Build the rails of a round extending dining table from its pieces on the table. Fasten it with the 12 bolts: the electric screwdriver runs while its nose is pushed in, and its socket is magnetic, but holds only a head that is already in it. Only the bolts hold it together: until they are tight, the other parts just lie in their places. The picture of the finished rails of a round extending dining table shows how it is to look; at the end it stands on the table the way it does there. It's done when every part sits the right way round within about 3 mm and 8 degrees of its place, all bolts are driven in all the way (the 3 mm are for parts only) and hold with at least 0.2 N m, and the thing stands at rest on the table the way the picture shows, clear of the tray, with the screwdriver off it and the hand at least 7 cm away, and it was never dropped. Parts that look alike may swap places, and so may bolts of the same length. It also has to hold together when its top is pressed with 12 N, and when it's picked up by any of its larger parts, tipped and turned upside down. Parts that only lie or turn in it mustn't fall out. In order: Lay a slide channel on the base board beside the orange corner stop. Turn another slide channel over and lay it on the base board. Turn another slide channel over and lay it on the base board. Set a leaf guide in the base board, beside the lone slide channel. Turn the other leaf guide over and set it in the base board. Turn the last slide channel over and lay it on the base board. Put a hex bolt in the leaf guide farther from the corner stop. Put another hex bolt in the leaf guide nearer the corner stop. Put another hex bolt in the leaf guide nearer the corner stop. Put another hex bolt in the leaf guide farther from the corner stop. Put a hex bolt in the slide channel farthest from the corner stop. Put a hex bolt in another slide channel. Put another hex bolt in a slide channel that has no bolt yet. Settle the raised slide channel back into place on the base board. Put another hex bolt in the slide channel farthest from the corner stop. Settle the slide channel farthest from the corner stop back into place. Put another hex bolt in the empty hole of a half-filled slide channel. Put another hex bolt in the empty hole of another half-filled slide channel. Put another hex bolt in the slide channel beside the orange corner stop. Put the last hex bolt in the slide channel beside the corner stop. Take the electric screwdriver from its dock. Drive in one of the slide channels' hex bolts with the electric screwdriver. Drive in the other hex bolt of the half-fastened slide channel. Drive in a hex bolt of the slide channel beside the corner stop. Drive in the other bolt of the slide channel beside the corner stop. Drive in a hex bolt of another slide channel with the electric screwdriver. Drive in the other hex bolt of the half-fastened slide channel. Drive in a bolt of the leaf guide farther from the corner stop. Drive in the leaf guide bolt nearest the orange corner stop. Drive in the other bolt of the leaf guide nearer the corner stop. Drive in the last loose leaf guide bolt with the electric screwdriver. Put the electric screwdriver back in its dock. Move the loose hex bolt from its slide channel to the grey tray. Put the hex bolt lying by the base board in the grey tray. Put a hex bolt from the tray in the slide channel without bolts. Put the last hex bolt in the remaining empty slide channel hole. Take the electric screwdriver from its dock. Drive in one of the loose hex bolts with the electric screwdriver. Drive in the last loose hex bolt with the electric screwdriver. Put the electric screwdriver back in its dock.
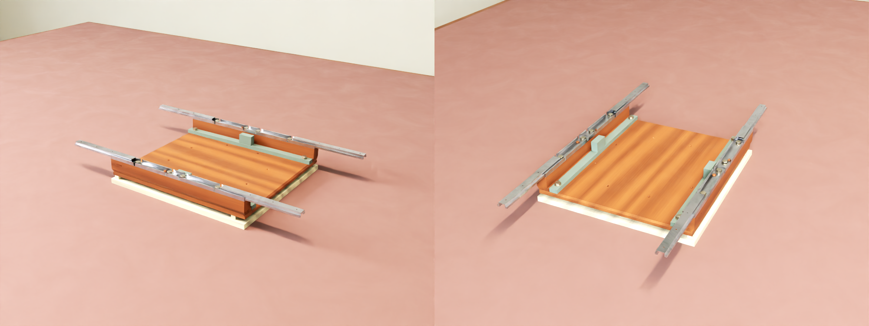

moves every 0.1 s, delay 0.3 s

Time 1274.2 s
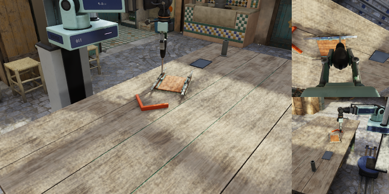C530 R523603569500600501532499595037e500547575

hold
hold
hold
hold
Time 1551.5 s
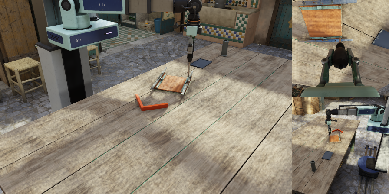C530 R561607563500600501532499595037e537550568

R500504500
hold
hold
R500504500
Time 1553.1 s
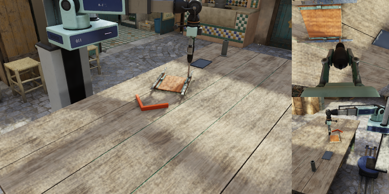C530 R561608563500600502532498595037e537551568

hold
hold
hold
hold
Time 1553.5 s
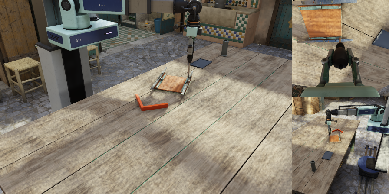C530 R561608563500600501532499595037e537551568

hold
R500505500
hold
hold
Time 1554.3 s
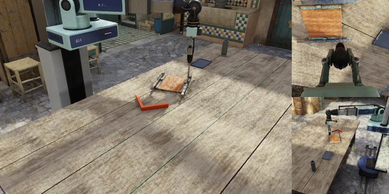C530 R561608563501600501532498595037e537551568

hold
hold
R500505500
hold
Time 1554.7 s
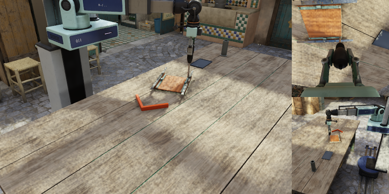C530 R561608563500600501532499595037e537551568

hold
hold
R500505500
hold
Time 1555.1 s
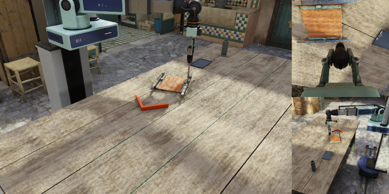C530 R561608563501600501532499595037e537551568

hold
hold
R500506500
hold
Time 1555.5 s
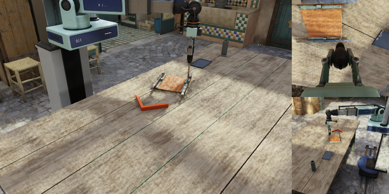C530 R561608563501600501531499595037e537551568

R500505500
hold
hold
hold
hold
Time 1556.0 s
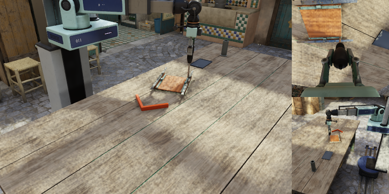C530 R561608563501600501532499595037e537552568

hold
hold
hold
hold
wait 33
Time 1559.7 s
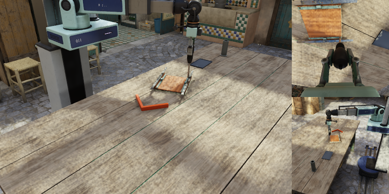C530 R561608563501600501532499595037e537551568

hold
hold
hold
hold
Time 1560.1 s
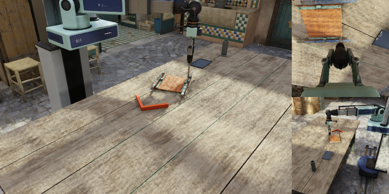C530 R561608563501600501532499595037e537551568

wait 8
R500503498501500500500
R499501495504500499500
R497501489508500498500
R494501482513500496500
R492504477517500494500
R490506474519500493500
R491508474519500493500
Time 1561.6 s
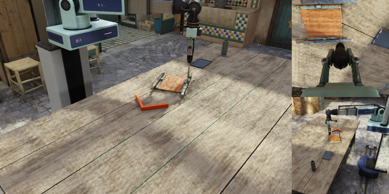C530 R560608561502600506532493595037e536551565

R491509475519500494500
R492509477517500495500
R493510480515500495500
R495508485511500496500
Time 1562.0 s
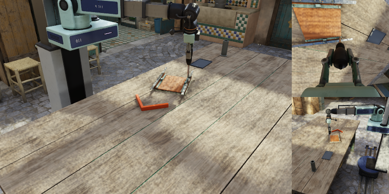C530 R557609553510596527531471591037e530554549

R497505491507500498500
R499501495
R500497498
R501488502498500501500
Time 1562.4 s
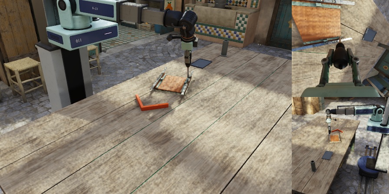C530 R555611546515589544528454584037e525559533

R503477507496500501500
R512470520493501502500
R522468533490501503500
R531468544488501504500
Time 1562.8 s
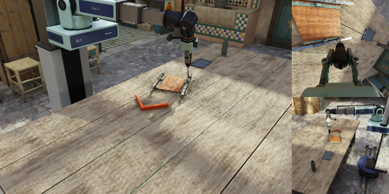C530 R555610546514589543529454584037e525559532

R534468549486501505500
R535467550486501505500
R535468550486501505500
R536468551487501504500
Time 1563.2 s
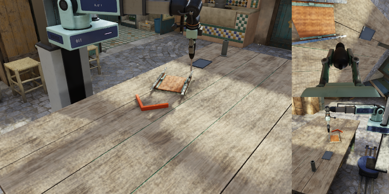C530 R563598558510595530531468589037e535545550

R537469552488501504500
R537472553489501504500
R537476554490501504500
R538480554492501503500
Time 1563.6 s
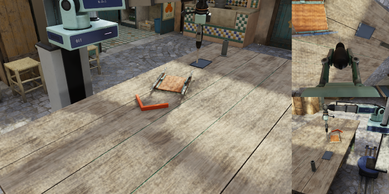C530 R574589573506598516533483593037e545537566

R539484555493501502500
R540488555
R541492556497501501500
R541496557
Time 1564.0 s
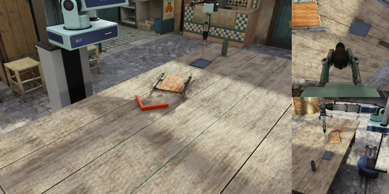C530 R586582590501600505535495594037e559529587

R541499558
R540500558
R540501557500501499500
R540500556
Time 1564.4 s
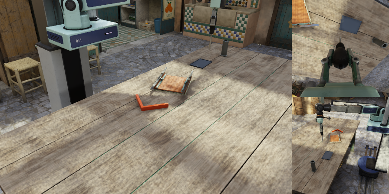C530 R601580611500600501536499593037e577526609

R540500557
R540499558501501500500
R540500558
R541500558500501500500
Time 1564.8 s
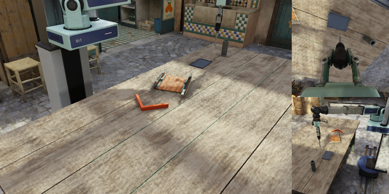C530 R613580627500600501537499593037e587526622

R541500558500501500500
R539500556
R536500552
R531500544500501499500
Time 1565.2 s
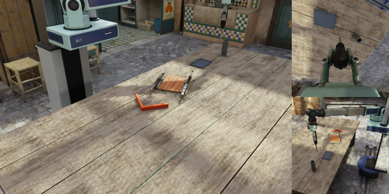C530 R626580646500600501538499593037e601526639

R526499537
R519499527
R514499519
R508500511
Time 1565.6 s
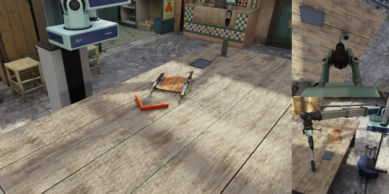C530 R638581663500600501539499592037e614526655

hold
R501499502
hold
hold
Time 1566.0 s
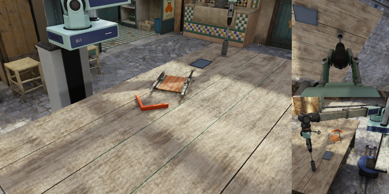C530 R643581669501600501539499592037e619526662

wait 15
R499503500
R499513500
R499526500
R499539500
R499546500
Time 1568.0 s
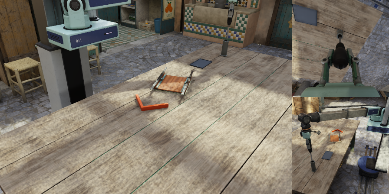C530 R643581670501600501539499592037e619527662

R500546500
R500541500
R500534500
R500526500
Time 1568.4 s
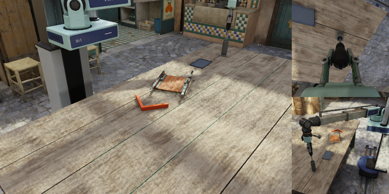C530 R643592670501600501539499592037e619536662

R499520500
R500514500
R499510500
R499508500
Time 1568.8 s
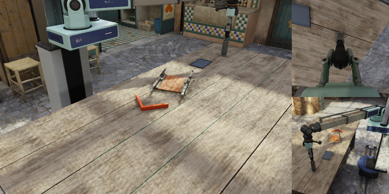C530 R643605670501600501539499592037e619548662

R499507500
R500505500
hold
hold
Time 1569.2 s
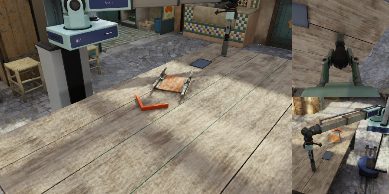C530 R643609670501600501539499592037e619552662

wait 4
R500500500500500500523
hold
hold
hold
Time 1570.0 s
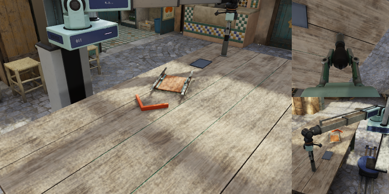C530 R643611670500600501539499592037e619553662

R500499500
R500492500
R500482500
R499468499
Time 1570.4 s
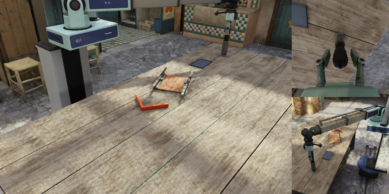C530 R643610670500600501539499592060e619553662

R499458499
R499453499
R500453500
R500459500
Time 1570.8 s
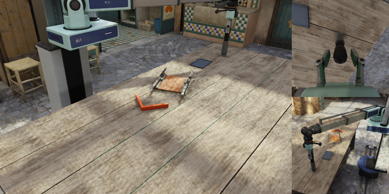C530 R643606670500600501539499592060e619549662

R501466500
R500475500
R500481500
R500489500
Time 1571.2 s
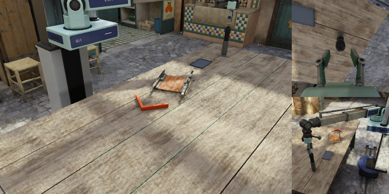C530 R642589669501600501539499592060e619533662

hold
hold
hold
hold
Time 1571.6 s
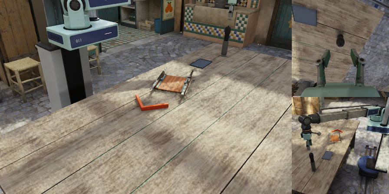C530 R642583669501600501539499592060e619528662

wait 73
R499500499500500500460
R494503492500500500460
R488507482500500500460
R478513468
R471517457500500500475
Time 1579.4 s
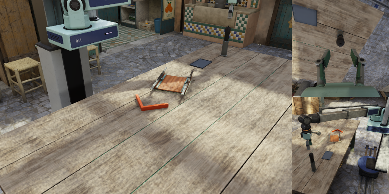C530 R642583669500600501539499592060e619528662

R465521449
R463522445500499500500
R462523444
R462522443
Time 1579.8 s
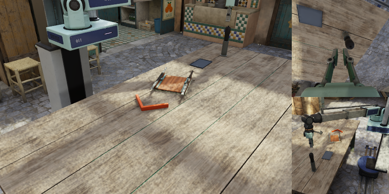C530 R635587659501600501539499592015e613531654

R462523443500499501500
R462523443
R463523445
R463522445499499500500
